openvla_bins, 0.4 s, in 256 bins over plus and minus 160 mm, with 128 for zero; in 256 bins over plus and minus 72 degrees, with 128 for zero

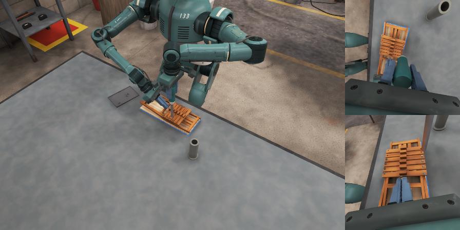R -34 -47 1215, 67 67 32, -41 70 -59, 2. L -1 -95 1023, 1 64 77, -56 64 -53, 34. Base. Camera 1704, 0 -65 -76

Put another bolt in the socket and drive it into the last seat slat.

116 120 109 126 132 125 1 119 116 111 128 128 128 0 128 128 128
